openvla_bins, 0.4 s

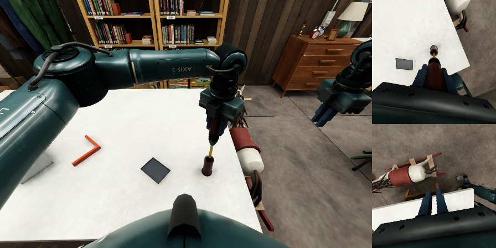R 437 -10 473, 0 73 68, 1 68 -73, 12. L 94 14 460, 0 73 69, 74 46 -49, 34. Base. Camera 603, 0 -73 -69

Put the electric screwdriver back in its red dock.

128 128 128 128 128 128 28 127 158 155 128 128 128 0 128 128 128
